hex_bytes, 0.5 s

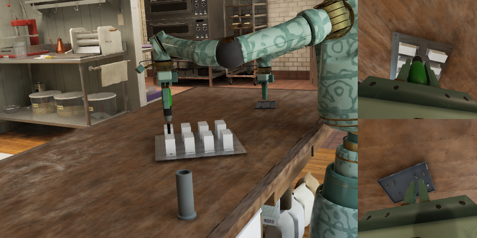R 405 439 2037, 0 100 0, 41 0 91, 9. L -66 304 1410, -1 100 0, -6 0 100, 34. Base. Camera 476, -2 25 97, 100 7 0

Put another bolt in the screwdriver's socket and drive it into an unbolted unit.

81A7F28898067FB878E9B801800807800800800FDD800800800
